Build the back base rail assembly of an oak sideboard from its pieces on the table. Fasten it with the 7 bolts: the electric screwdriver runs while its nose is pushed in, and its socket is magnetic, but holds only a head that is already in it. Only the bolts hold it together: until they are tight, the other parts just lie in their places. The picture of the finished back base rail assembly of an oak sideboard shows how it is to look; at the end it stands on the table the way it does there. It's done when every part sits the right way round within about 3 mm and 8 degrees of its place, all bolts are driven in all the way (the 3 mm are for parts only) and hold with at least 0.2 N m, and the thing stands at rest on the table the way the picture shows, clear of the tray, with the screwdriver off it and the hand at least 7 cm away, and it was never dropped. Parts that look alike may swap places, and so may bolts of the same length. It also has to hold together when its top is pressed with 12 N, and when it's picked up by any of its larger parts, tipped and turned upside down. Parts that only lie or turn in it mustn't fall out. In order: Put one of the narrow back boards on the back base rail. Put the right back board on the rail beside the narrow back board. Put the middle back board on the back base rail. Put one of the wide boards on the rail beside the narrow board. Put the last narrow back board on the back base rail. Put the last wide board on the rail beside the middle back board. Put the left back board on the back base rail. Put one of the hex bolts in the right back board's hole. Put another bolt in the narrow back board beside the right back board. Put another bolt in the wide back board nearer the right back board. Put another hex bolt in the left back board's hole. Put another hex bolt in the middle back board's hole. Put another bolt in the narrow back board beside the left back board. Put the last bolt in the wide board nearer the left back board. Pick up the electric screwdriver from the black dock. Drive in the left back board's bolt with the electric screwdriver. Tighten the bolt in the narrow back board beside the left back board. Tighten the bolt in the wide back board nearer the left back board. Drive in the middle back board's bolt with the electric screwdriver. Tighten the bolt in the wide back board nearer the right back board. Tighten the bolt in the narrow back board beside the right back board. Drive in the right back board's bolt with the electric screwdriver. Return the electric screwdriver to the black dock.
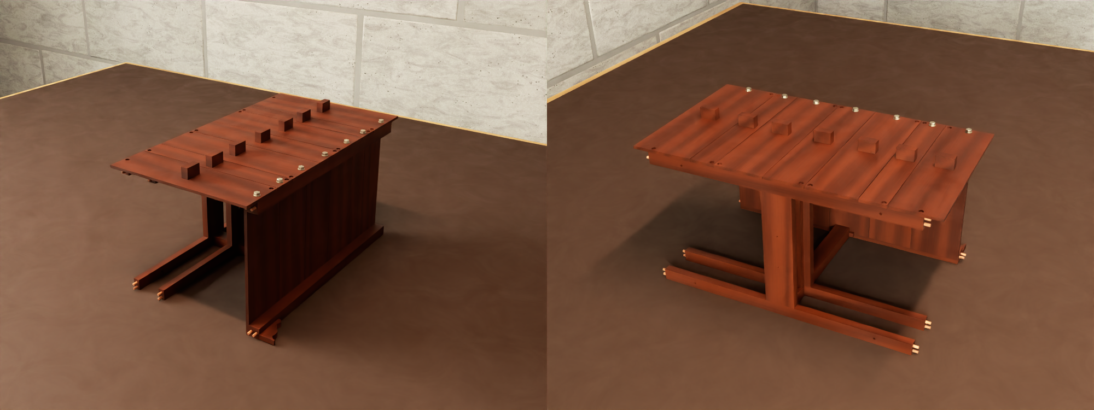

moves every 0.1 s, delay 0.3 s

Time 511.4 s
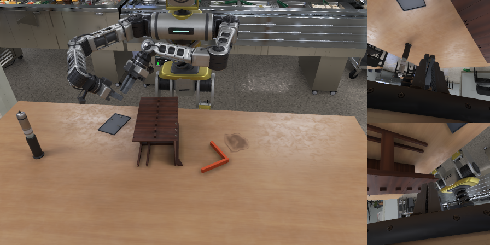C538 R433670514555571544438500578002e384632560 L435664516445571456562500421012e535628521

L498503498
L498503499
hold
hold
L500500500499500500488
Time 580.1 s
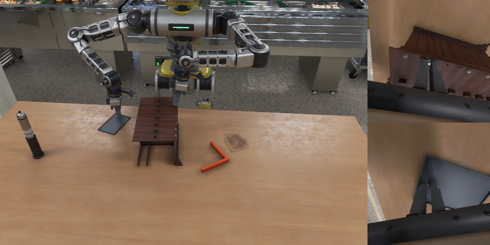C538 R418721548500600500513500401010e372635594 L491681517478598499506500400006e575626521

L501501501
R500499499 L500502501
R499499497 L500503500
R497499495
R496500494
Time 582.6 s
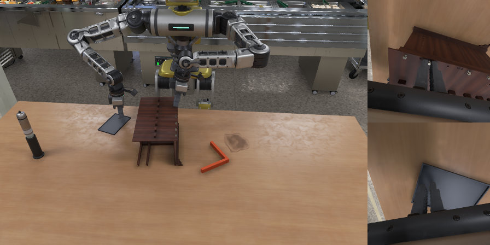C538 R422718546500600500513500401007e373636592 L491682517478598499506500400006e575627521

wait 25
R500501500500499500500
R499503500500498500500
R498506500500498500500
R499508500500498500500
R500508500
R500506499
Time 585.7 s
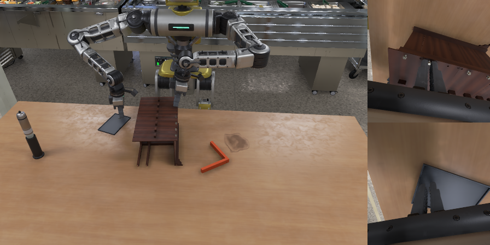C538 R421719546500600500515500401007e373636592 L491682517478598499506500400006e575627521

R500503499
R500501500
R500501500500500500493
hold
hold
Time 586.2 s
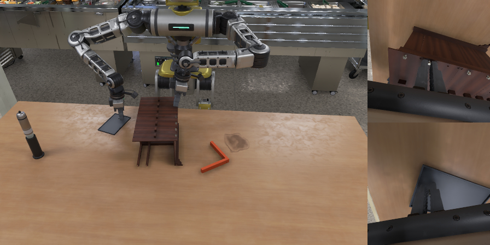C538 R421721546500600500516500401007e373637591 L491682517478598499506500400006e575627521

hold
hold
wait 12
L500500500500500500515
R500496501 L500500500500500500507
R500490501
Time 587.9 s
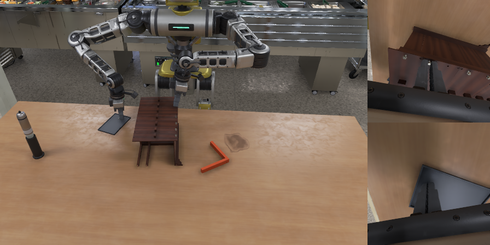C538 R421721546500600500516500401002e373637591 L491682517478598499506500400006e575627521

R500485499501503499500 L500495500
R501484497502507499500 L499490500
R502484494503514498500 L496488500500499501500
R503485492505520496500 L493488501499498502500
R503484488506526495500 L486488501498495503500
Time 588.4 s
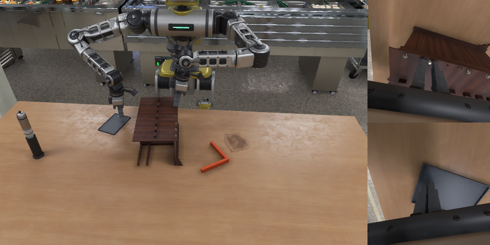C538 R421716546501600502511501401002e373635592 L491680517478598499506500400013e575626521

R503483485508530495500 L478489501497492505503
R504483484509532495500 L470489502495490508500
R505483485510533496500 L465488502494488509496
R504483485512533497500 L463488502495487510500
R503482486513532497500 L461487500495488511500
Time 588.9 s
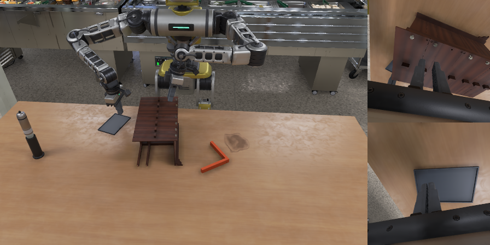C538 R423707539512599511463515408002e373635588 L482674518471595491518496402016e570624520

R504482486513532498500 L462487500495488511500e474498498
R505482485514532499500 L462488502495488512500
R505482485515531500500 L463488502496488513500
R504483485516530500500 L464488501496488513500
R503482485517530501500e505498484 L464489501496489512500
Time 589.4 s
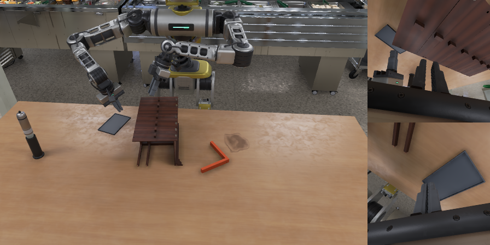C538 R426697531527594523419535453002e376637581 L461666518457586473541492409012e555624518

R502481485518530502500 L465490501497490511500
R503482485518529503500 L470495499498492509500
R504482485519528503500 L476500498498495507500e481504504
R504482485520528504500e509499482 L483504497499497505500
R503481484521527504500 L489505496
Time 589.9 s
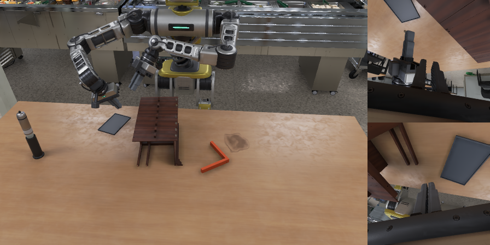C538 R428687523540585533408537516002e379637572 L442661518447574459560498420012e540627520

R504481485521525505500 L494505497
R504483487521523505500 L497505497499500500500
R505484490517519504500
R506485494513514503500 L500501500
R506488499508508502500
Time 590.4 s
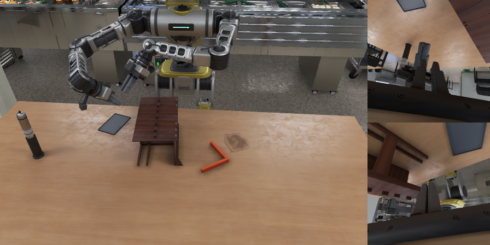C538 R430676515552574542428512568002e385636562 L436664516445571456562500421012e536628521

R506490502503503501500 L500500500
R504493503501501500500
R502496502
R501499501500500500500
hold
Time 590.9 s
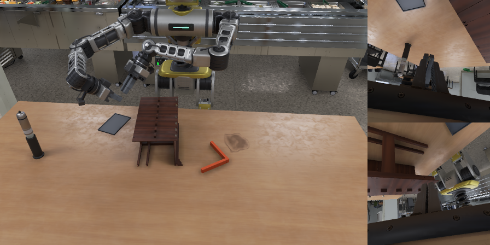C538 R433670514555571544438500578002e386635560 L436664517445571456562499421012e536628521

hold
R500500500
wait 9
L498502498
L495504496
L495505497
L497504498
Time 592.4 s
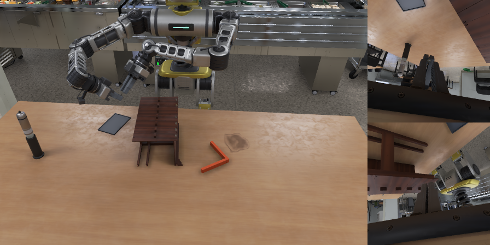C538 R433670514555571544438500578002e386635560 L435664516445571456562499421012e536628521

L498503498
L498502498
L498502499
hold
hold
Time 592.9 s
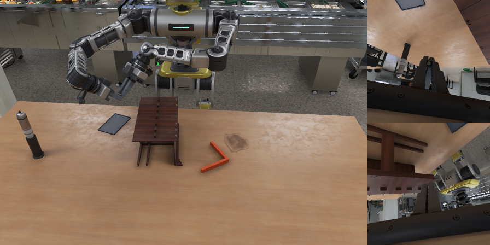C538 R433670514555571544438500578002e386635560 L434666515445571456562499421012e534630522

L500499500500500500488
hold
L500500500
hold
hold
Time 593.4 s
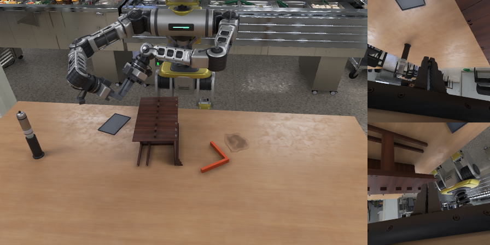C538 R433670514555571544438500578002e386635560 L433666515445571456562499421006e534630522

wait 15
R500500500500500500515
R500500500500500500507
hold
hold
hold
R498503499 L502498501
R494507497 L504496503
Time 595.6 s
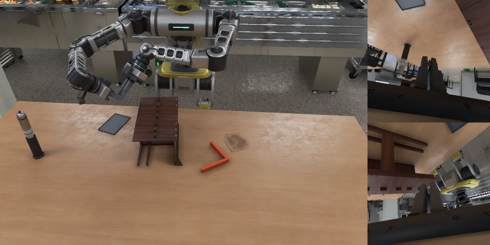C538 R433670514555571544438500578007e386635560 L433666515445571456562499421006e534630522

R492508496499500501500 L507495503501501499500
R492507496498500503500 L510496502501502497500
R490505497496500506500 L518499499501504495500
R488503497493500509500 L525502498502506492500
R486502498491500511500 L533504495503508489500
R485501498490500513500 L538505493503510488500
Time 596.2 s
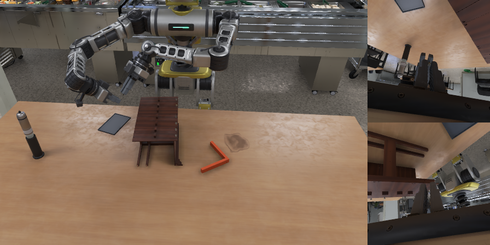C538 R429673512553573543438500578007e386635560 L437665516446573458560498420006e538628521

R484499498489500514500 L540506493504512487500
R483499498489500514500 L541506493505512487500
R483499499489500514500 L541506493505512487500e529490499
R484499498489500514500 L541507494505512488500
R484498498489500514500 L541507494505513488500
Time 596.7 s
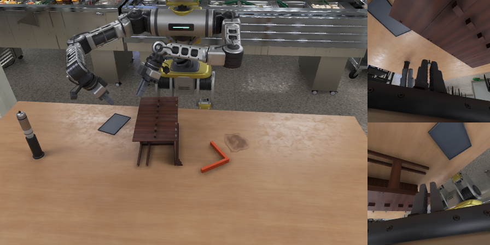C538 R422674511537588529438500578007e382631564 L455667513454584470546493411006e551625518

R483498499490501513500 L541506494505513488500
R484498499491500512500 L539505493505512489500
R487498500492500510500 L535507494506511491500
R491499500494500507500 L528511495505509492500
R494499500497500505500 L521513496503507494500
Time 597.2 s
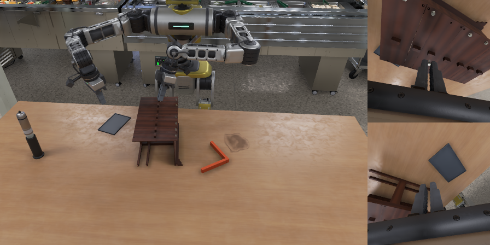C538 R412673510510599508438500579007e377627572 L479670510471595489519495402006e568621519

R497500500 L512514497502504497500
L505514499501502499500
L501511500
L500507500
L500504500
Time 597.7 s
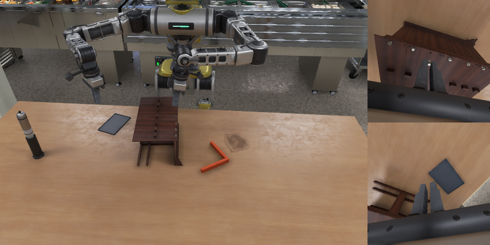C538 R408672510500600501438500579007e376626574 L491677507481598499506500400006e573624521

hold
R500500500499500500500
L500500500
hold
hold
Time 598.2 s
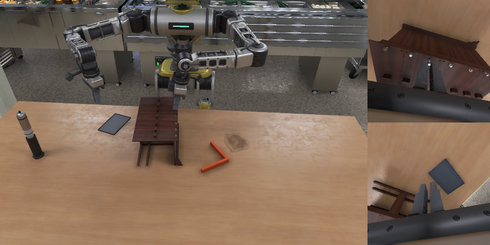C538 R409672510500600501438500579007e376626574 L491679508481598499505500400006e573625521

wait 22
L500501500
L500503500
L500504500
L500504500
L500503499
L500502499
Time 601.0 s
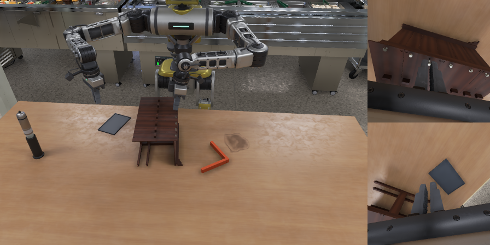C538 R409672510500600500438500579007e376626574 L491680508481598499505500400006e573626521

hold
L500500501
hold
hold
L500500500
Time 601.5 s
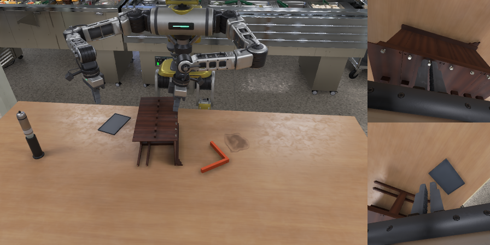C538 R409672510500600500438500579007e376626574 L491681507481598499505500400006e573626521

L500500499
L500501499
L500503500
hold
hold
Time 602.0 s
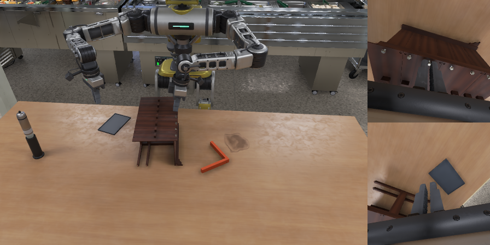C538 R409672510500600500438500579007e376626574 L491681507481598499505500400006e573626521

hold
hold
hold
hold
hold
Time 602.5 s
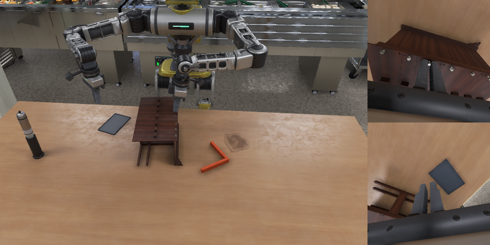C538 R409672510500600500438500579007e376626574 L491682507481598499505500400006e573626521

hold
hold
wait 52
L500501500500500500514
L500501500500500500507
L500500500
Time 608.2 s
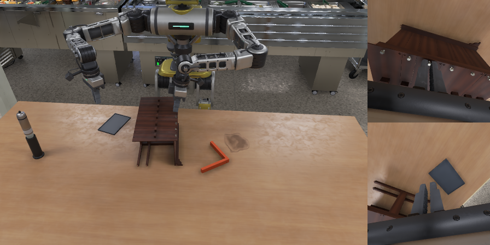C538 R409672510500600500438500579007e376626574 L491682507481598499505500400006e573626521

hold
L500498500
L500494500
L501489499499501500540
L506486496497503498540
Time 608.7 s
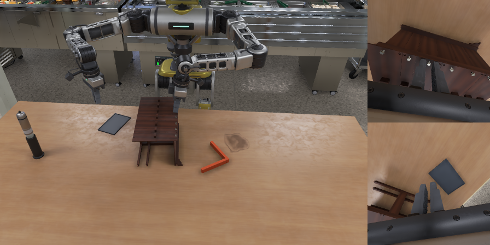C538 R409672510500600500438500579007e376626574 L491682507481598499505500400013e573626521

L512485491494506496538
L519483484490510492500
L527483477486515488500
L535482471482519485500
L540481467481521482500
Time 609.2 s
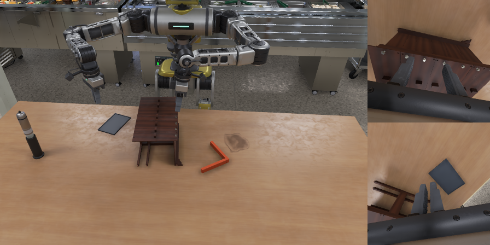C538 R409672510500600500438500579007e376626574 L496674503487599492496491401056e575621521

L542480466482522479500e513475506
L542479467483522476500
L543478467484520475500
L543478468485519474500
L542478468487518472500
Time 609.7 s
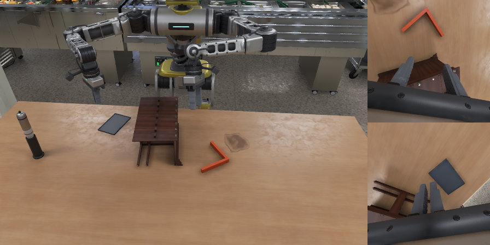C538 R408672510500600500438500579007e376626574 L518664486512591460451470418056e582609524

L540477469489516471500e509482507
L534479473491513474500
L527483479493511479500
L518490486495507485500
L511494491497504491500
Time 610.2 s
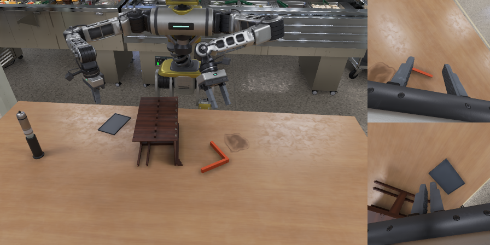C538 R409672510500600500438500579007e376626574 L540652470535566434417489445056e588600528

L505497496
L502499499499500499500
hold
hold
hold
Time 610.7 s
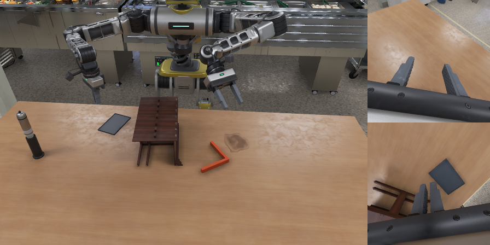C538 R409672510500600500438500579007e376626574 L546648465540557428412500452056e589598529

R500501500 L499501500
R500506500e500507499 L500506500
R500515500e500516499 L500515500
R500522500e500523499 L500522500
R500525500e501526499 L500524500
R500526500e501527499 L500526500e499523500
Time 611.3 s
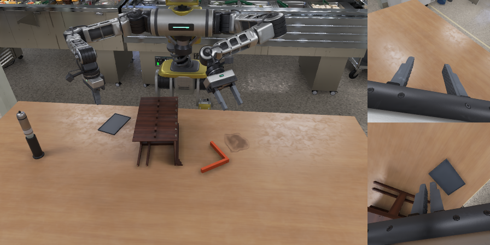C538 R409676510500600500438500579007e376629574 L546652465540557428413500452056e589602529

R500524500e500524499 L500524500e499522500
R500518500e500518499 L500519500
R500509500 L500510500
hold
hold
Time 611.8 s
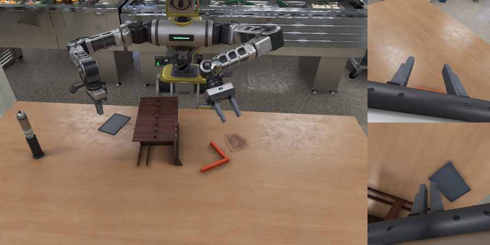C538 R409689510500600500438500579007e376642574 L545665465540557428412500452056e589614529

hold
R500501500
hold
hold
R499500501 L499500500 B497500495
R495500504500501500500 L493500498500501500500 B489500484
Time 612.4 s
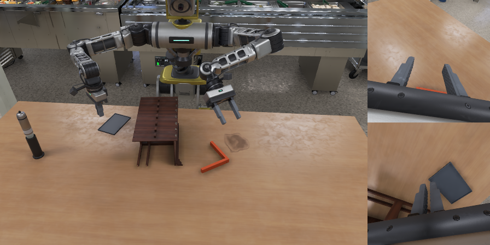C538 R409689510500600500438500579007e376642574 L546665465540557428412500452056e589615529

R489500511500503500500 L483499496500503500500 B478501471
R483500518500505500500 L474498496500505500500 B468501457
R482499521500506500500 L470499497500506500500 B460502446
R483500521500505500500 L470500498500506500500 B454502437
R487500519500504500500 L475499499500505500500 B450503431
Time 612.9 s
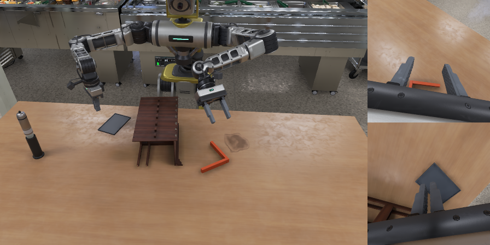C538 R398689531500600500448500586007e373641598 L528665469531557424407500463056e579615529

R491499515500504500500 L481499501500503500500 B448504428
R495499510 L488500501500502500500 B448504428
R499500505500501500500 L495501500 B450503430
R501500499 L501500500 B454503435
R502500493500499500500 L507500498500499501500 B459502443
